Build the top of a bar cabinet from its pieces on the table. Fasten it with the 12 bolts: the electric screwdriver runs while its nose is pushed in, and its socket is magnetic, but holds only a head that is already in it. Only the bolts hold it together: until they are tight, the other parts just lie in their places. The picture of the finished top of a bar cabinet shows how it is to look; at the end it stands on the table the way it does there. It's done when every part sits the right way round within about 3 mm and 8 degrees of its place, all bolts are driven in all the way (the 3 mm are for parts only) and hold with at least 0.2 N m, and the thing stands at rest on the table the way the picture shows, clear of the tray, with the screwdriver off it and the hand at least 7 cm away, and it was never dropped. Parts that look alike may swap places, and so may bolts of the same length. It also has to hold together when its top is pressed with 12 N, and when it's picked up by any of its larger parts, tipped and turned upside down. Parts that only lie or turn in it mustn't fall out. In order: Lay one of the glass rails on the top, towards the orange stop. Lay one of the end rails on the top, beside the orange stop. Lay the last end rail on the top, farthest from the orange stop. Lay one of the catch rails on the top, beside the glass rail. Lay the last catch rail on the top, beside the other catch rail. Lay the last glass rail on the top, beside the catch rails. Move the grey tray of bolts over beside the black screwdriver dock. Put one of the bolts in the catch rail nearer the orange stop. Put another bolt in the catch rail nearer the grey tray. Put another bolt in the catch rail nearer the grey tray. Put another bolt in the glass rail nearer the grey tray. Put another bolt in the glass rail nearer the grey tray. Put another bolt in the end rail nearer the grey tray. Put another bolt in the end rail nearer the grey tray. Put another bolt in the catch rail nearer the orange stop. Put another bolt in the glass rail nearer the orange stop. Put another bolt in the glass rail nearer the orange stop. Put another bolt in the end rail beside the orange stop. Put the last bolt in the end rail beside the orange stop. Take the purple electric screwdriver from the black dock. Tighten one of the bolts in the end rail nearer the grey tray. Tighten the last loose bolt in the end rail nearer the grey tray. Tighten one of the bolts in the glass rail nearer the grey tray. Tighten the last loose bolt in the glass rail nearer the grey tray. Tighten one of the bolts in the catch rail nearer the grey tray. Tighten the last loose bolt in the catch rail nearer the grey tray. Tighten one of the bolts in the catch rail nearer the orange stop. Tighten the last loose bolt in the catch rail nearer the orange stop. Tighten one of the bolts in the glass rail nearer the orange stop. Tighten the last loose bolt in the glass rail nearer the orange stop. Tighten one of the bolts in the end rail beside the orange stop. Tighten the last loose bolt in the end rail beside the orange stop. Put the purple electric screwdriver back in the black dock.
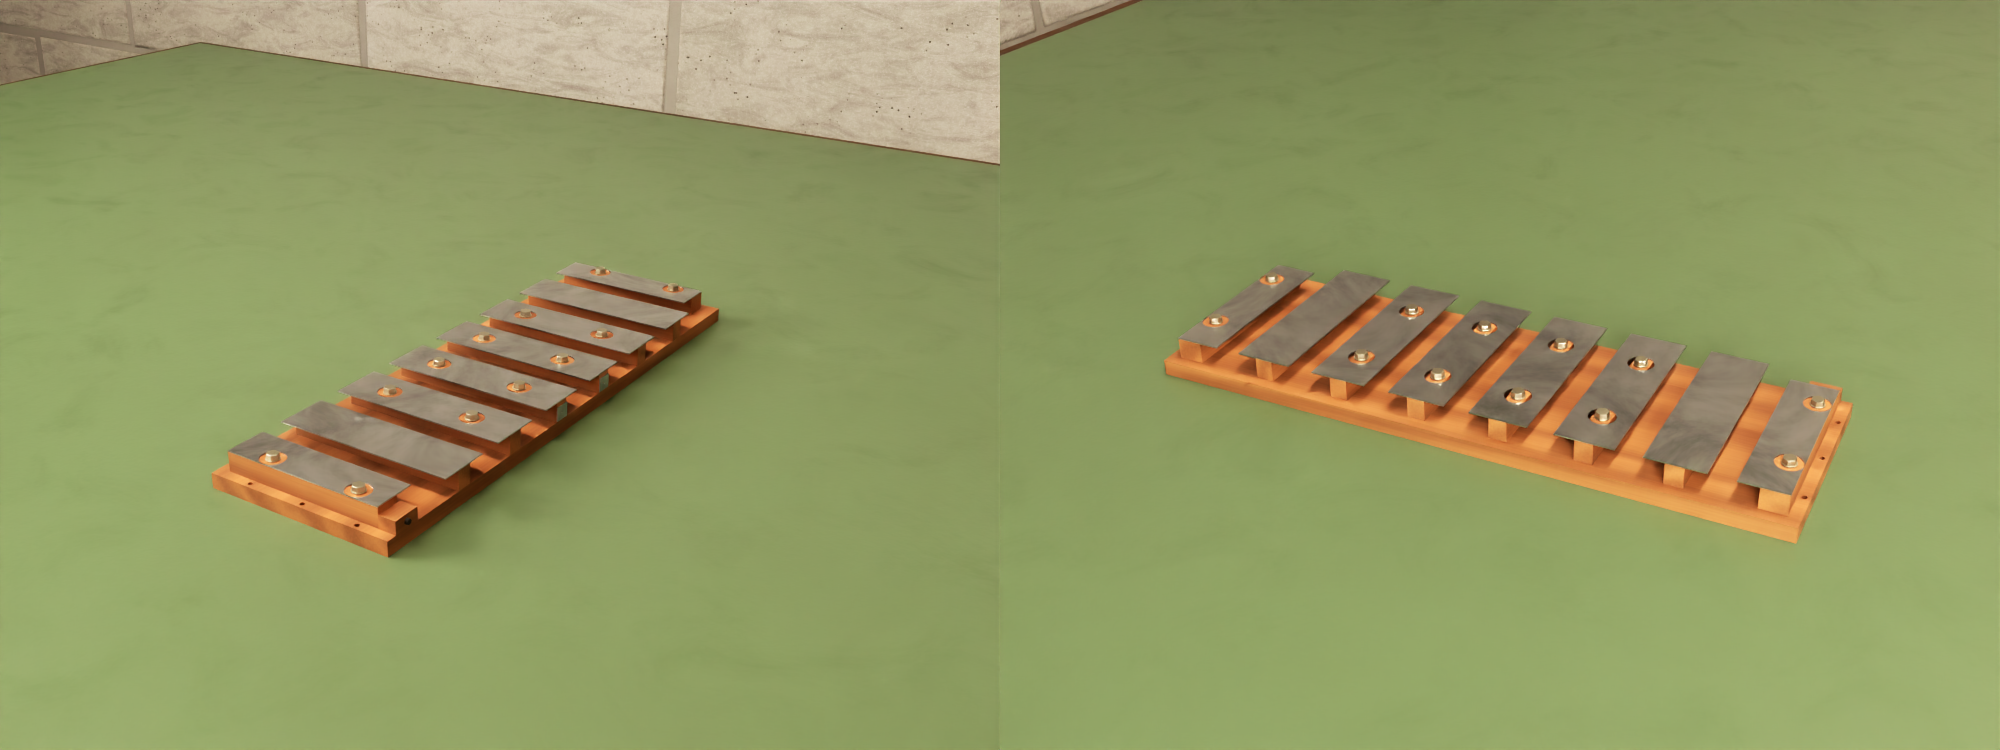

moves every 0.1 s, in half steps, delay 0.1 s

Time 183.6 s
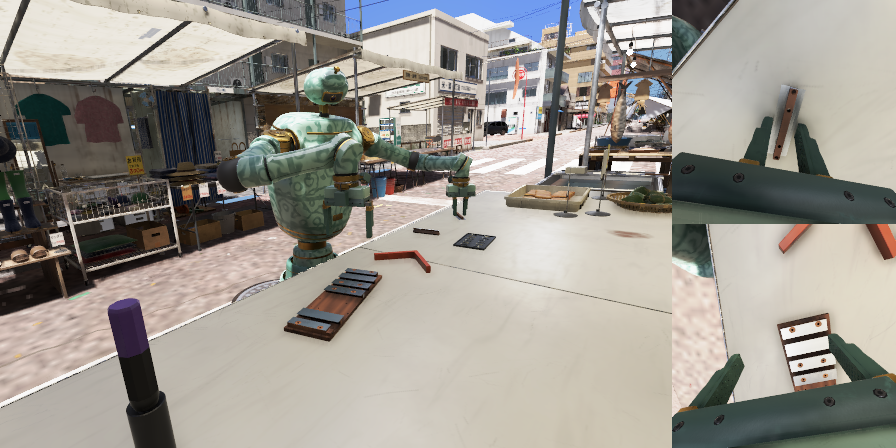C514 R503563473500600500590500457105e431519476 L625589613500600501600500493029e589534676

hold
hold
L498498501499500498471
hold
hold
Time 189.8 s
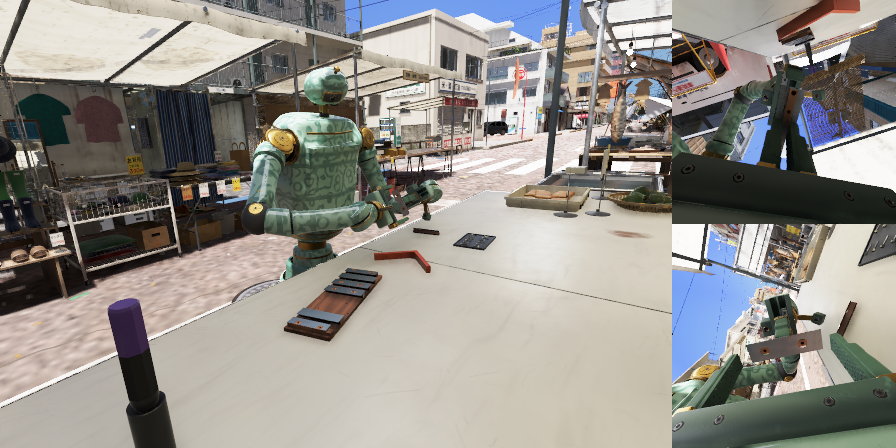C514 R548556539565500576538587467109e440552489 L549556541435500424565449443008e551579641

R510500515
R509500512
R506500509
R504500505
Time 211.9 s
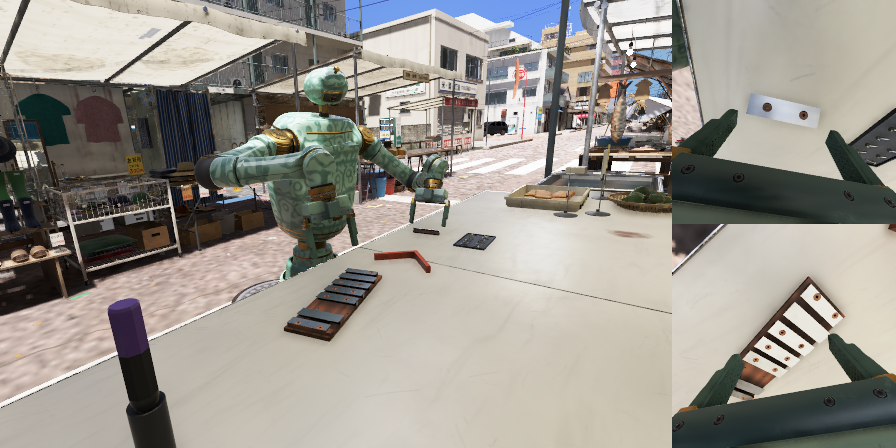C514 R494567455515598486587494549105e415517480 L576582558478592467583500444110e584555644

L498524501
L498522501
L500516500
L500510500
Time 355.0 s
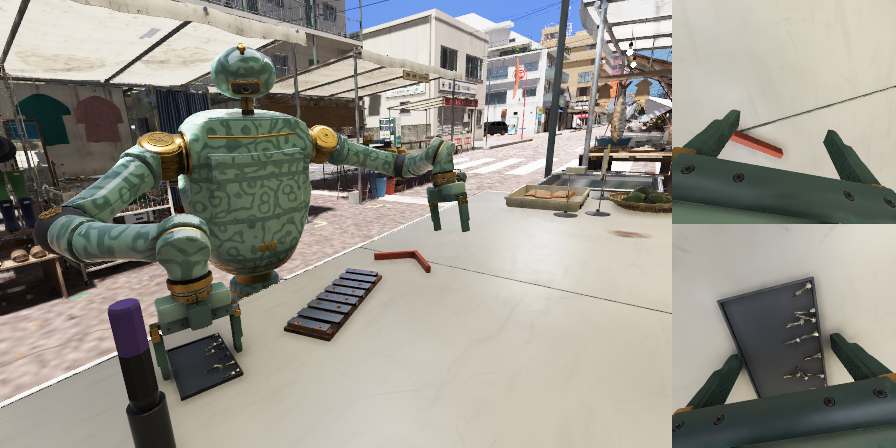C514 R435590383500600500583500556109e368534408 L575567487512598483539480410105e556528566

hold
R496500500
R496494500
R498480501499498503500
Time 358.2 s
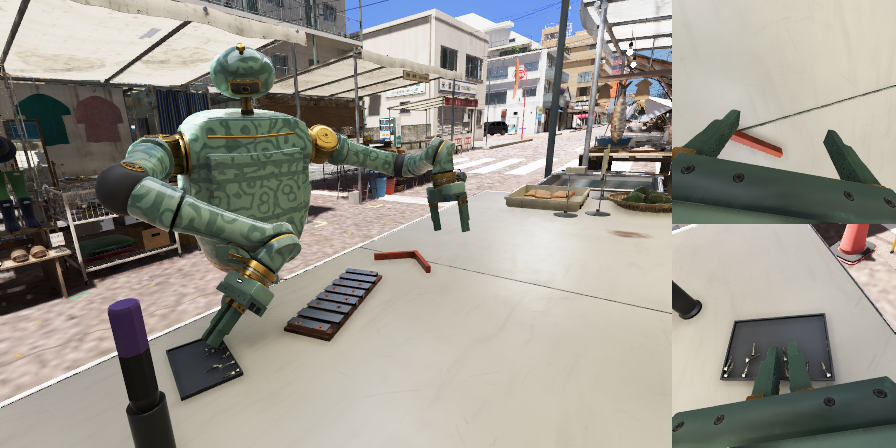C514 R436584388445564446430501572011e403515404 L575567487512598483539480410105e556528566

R500500500
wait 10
R500500500
R500504500
R501508497
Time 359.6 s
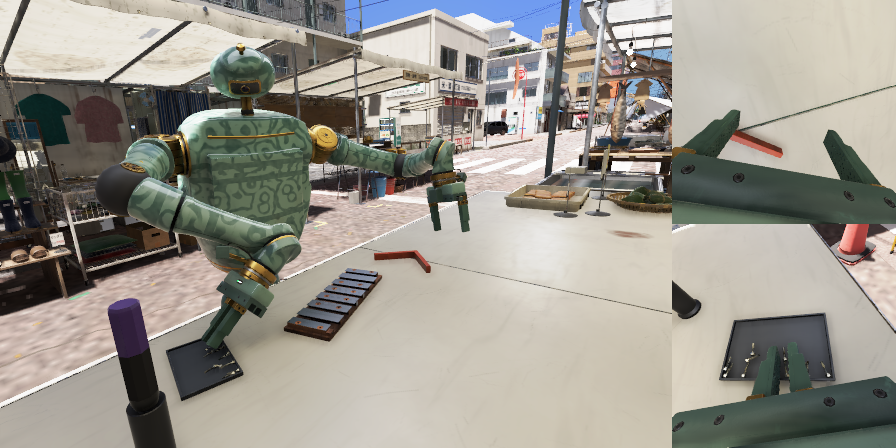C514 R436585388445564446431501572011e403516404 L575567487512598483539480410105e556528566

R500508496
R501508497
R500508500
R500508500
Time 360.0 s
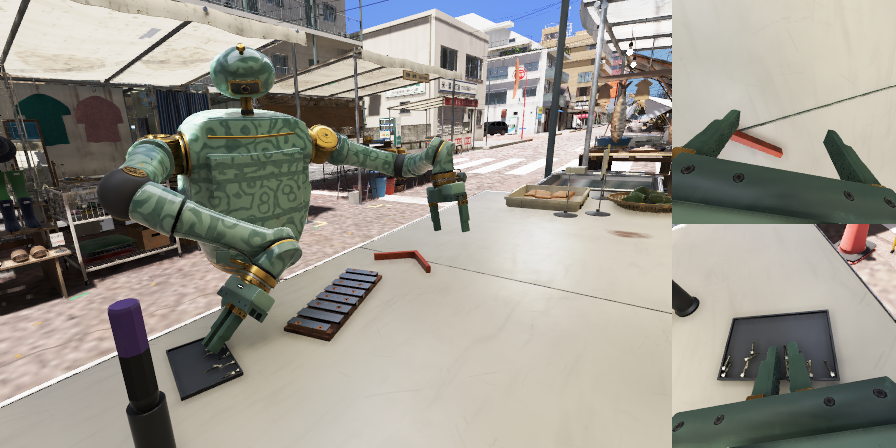C514 R436587387445564446431500572011e404518405 L575567487512598483539480410105e556528566

R500508500
R501508502
R498500501
hold
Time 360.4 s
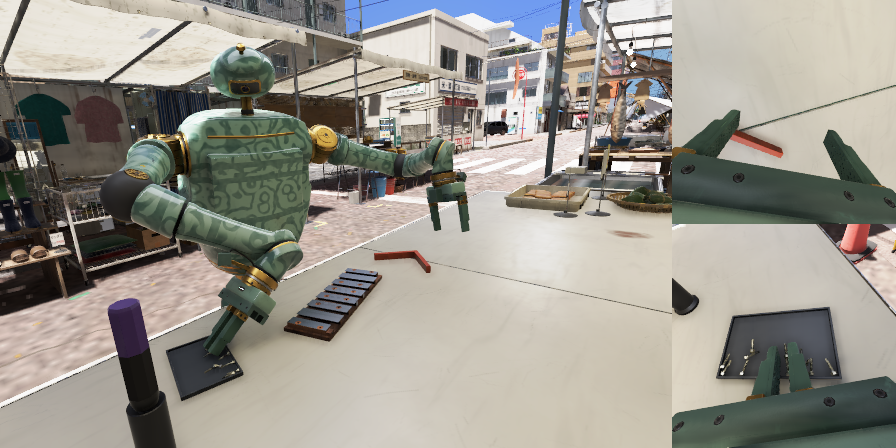C514 R436587387445564446430501572011e404518405 L575567487512598483539480410105e556528566

hold
R499500503
hold
hold
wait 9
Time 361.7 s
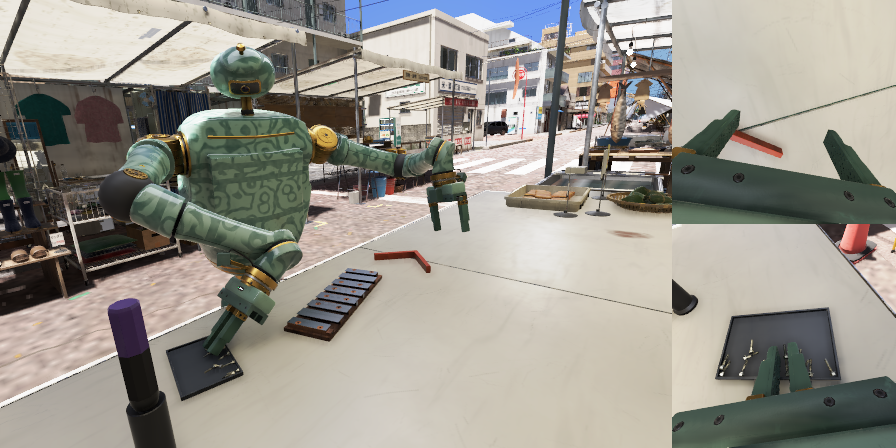C514 R436587387445564446430501572011e404518405 L575567487512598483539480410105e556528566

hold
hold
hold
hold
hold
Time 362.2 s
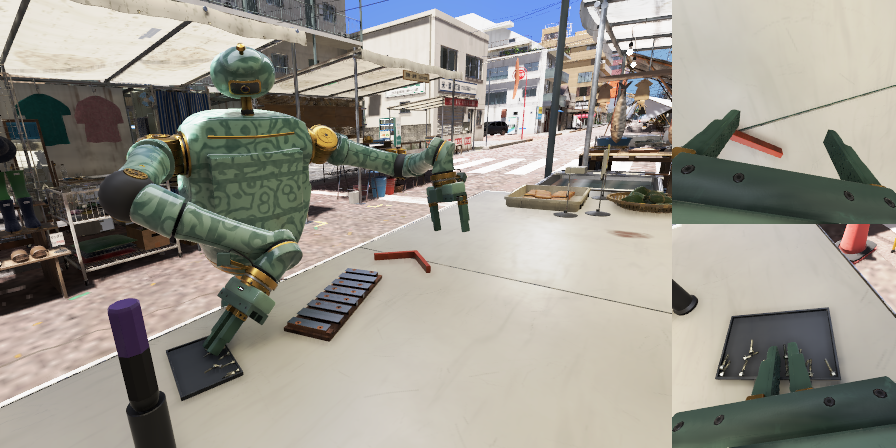C514 R436587387445564446430501572011e404518405 L575567487512598483539480410105e556528566

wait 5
R498500501500500500489
hold
hold
hold
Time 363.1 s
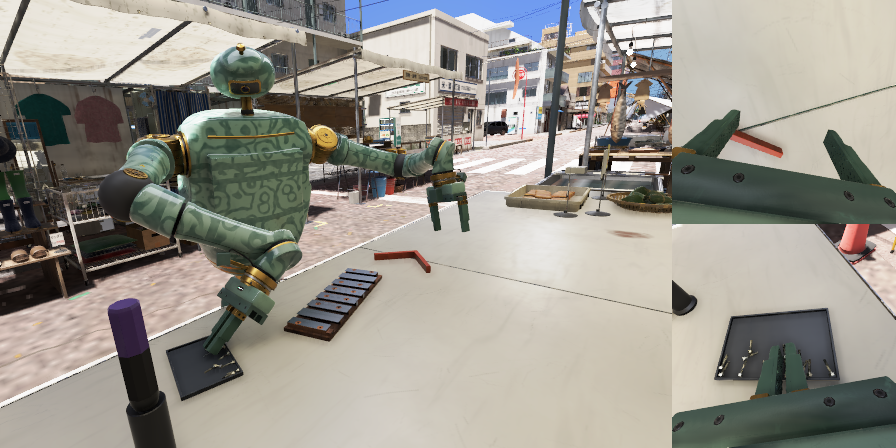C514 R436587387445564446430500572006e404518405 L575567487512598483539480410105e556528566

R500498500
R500492500
R501486502
R507476508505500496500
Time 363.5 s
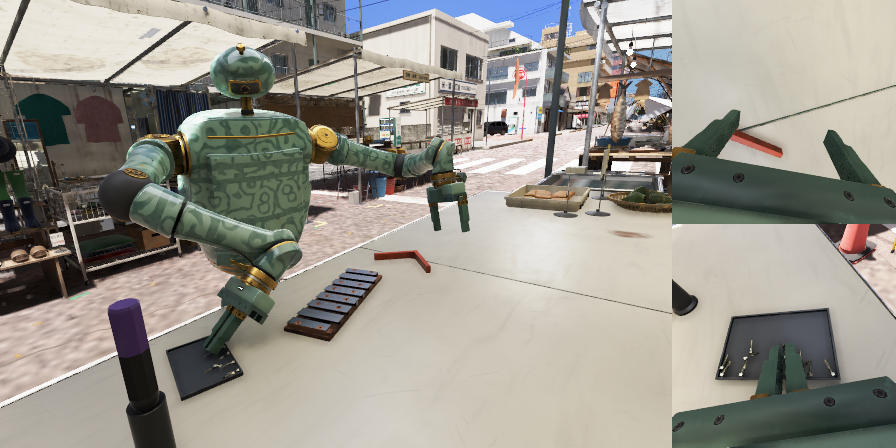C514 R436586387445564446430501572006e404517404 L575567487512598483539480410105e556528566

R515470516509502490500
R530468531514502482500
R542468548522502474500
R557474557528502467500
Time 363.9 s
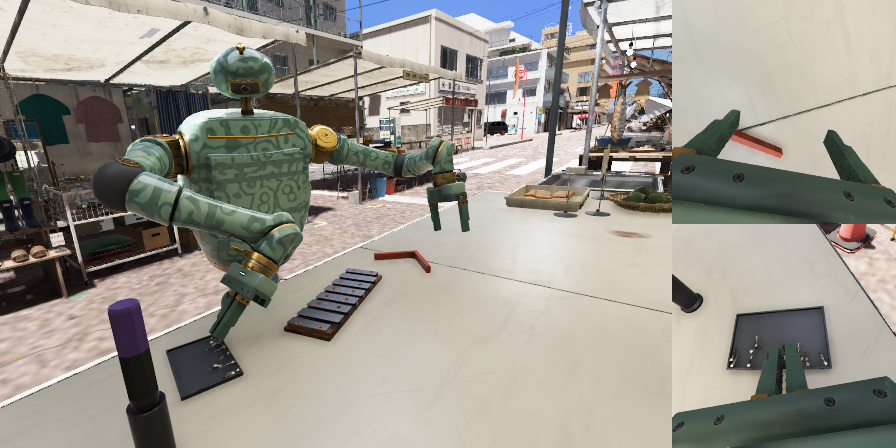C514 R441580392452574453431502572006e402512403 L575567487512598483539480410105e556528566

R568482568534502461500
R572486573537502457500e485524500
R574488572537502457500
R573490570537502457500
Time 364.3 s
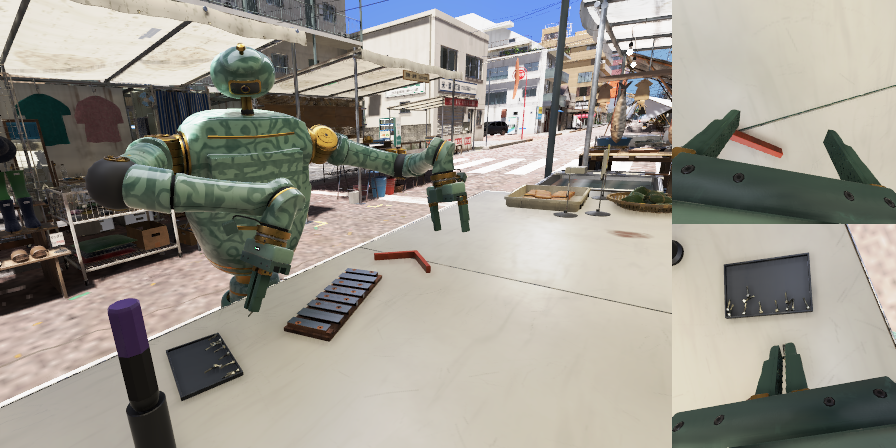C514 R456576407477594475433503574006e400515403 L575567487512598483539480410105e556528566

R574492572537502457500
R572496573537502457500
R570500574539502457500
R571504571539502457500e490572519
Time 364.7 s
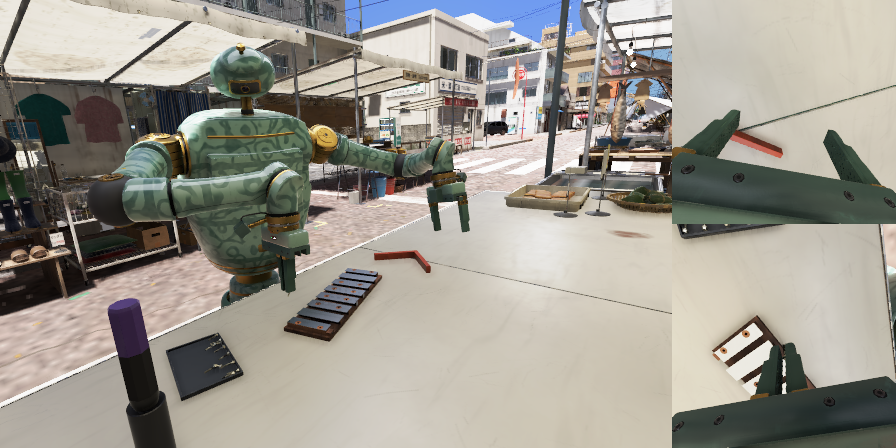C514 R470575421503600498435503576006e399521404 L575567487512598483539480410105e556528566

R569508567538502459500
R562514559533502463500
R552520550529502469500
R535520535520502479500
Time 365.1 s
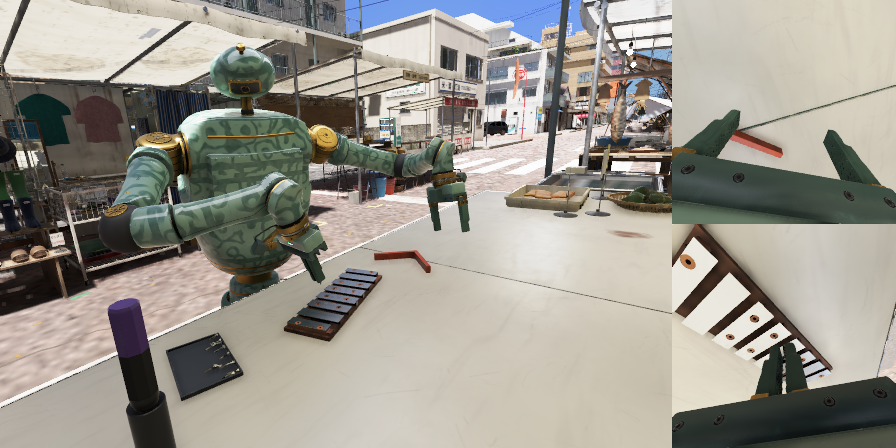C514 R487577437534590527437501577006e398540410 L575567487512598483539480410105e556528566

R521518522512502487500
R508514510
R501510504501500497500
R498504501
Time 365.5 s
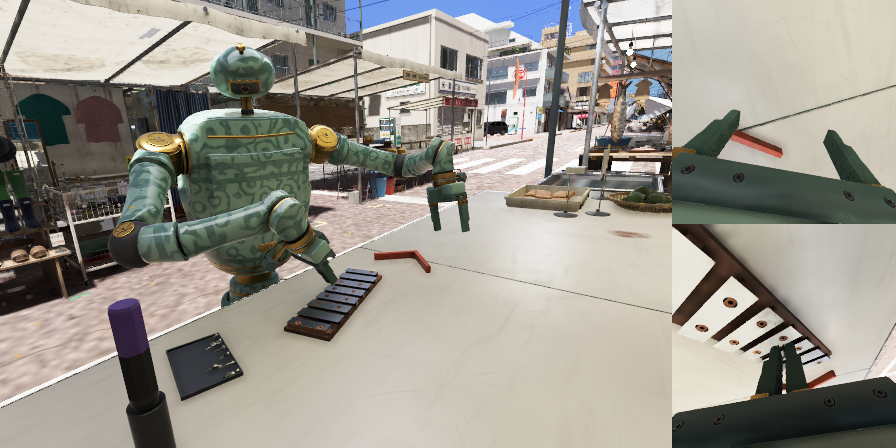C514 R491580441542584534437500578006e397544413 L575567487512598483539480410105e556528566

hold
hold
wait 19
R501502502
R501506502
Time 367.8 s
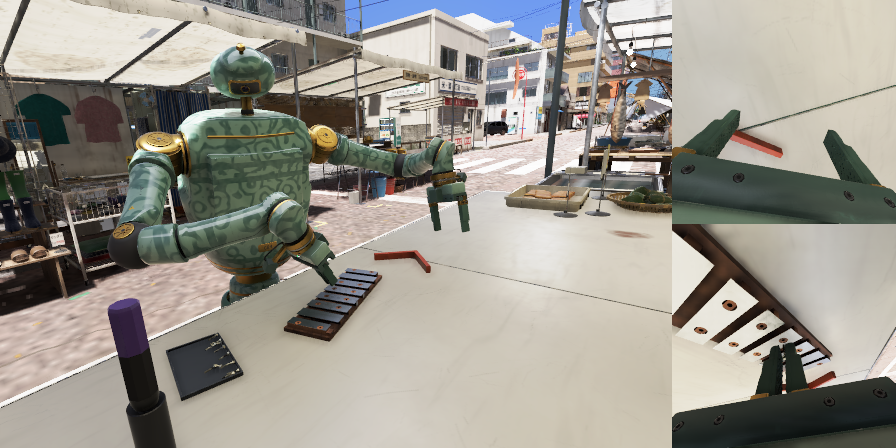C514 R491581441542584534437500578006e397544413 L575567487512598483539480410105e556528566

R499506503
R498506501
R500506500
R500506500
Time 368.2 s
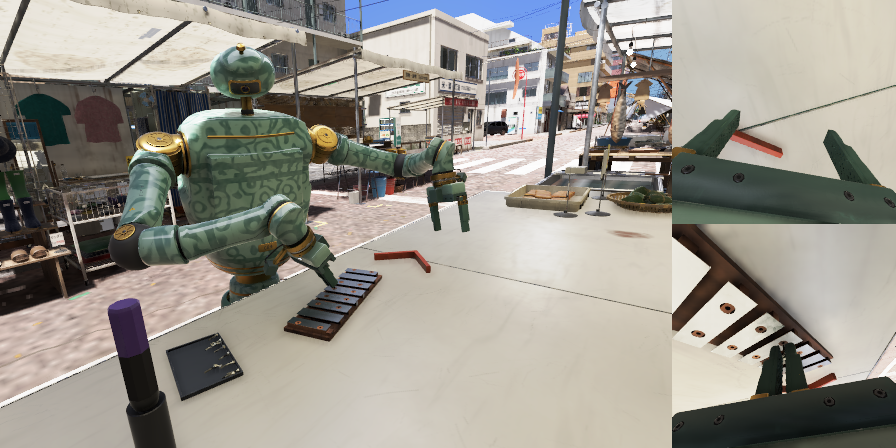C514 R491583441542584534437500578006e397545414 L575567487512598483539480410105e556528566

R498504501
R498504501
hold
hold
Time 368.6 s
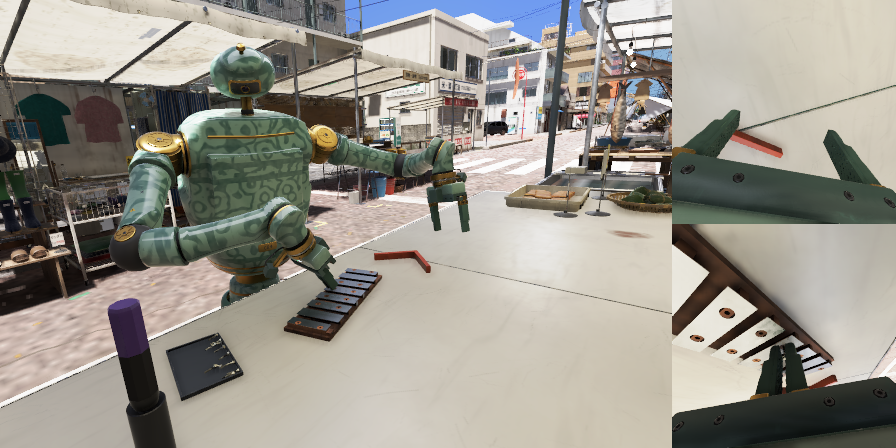C514 R491584441542584534437500578006e397546414 L575567487512598483539480410105e556528566

R500500500
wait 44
R498498501500500500515
R498498501500500500507
hold
